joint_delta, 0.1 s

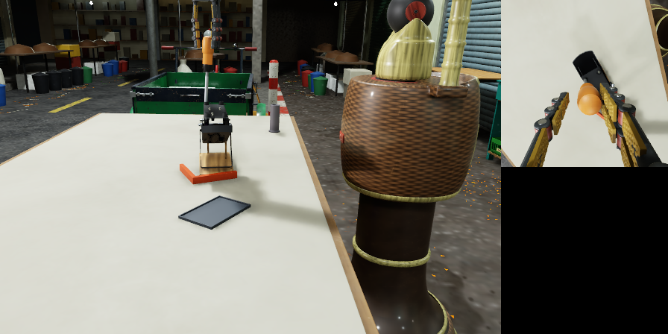R joints 4 24 4 95 0 57 -75, 637 -41 367, 0 0 -100, -94 33 0, 50. Torso joints 286. Base. Camera 455 1289 400, 3 -95 -31, -100 -3 1

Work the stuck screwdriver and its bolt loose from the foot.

R498502501495495502404500 B500500500
